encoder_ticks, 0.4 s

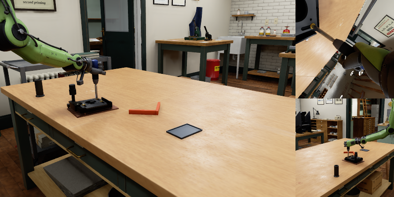R joints 2 11 68 7 -81, 575 -302 176, 76 -64 -15, 62 77 -16, 0, tips 36 61 104, 19 35 72, 5 33 72, -9 29 68. Torso joints 908. Base. Camera -475 -916 389, 89 34 -29, 36 -93 -1
2072,2171,2820,2133,1123,0,36,61,104,19,35,72,5,33,72,-9,29,68,908,0,0,2048

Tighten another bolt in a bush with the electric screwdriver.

2078,2171,2797,2152,1120,0,34,64,102,20,45,58,5,42,56,-10,40,50,907,0,0,2048
